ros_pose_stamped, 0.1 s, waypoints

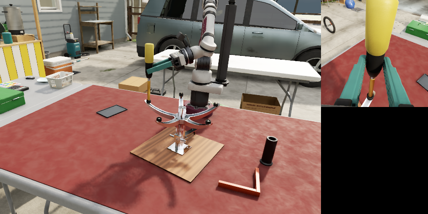R 413 -132 330, 50 -80 -34, -85 -53 0, 29. Camera 1217 218 557, -86 -32 -40, -36 93 3
pose: {position: {x: 0.4126, y: -0.1324, z: 0.3302}, orientation: {x: 0.715, y: -0.398, z: 0.503, w: 0.279}}
gripper: {position: 0.0295}

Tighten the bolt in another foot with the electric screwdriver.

pose: {position: {x: 0.4124, y: -0.1324, z: 0.3303}, orientation: {x: 0.715, y: -0.396, z: 0.505, w: 0.277}}
gripper: {position: 0.0000}
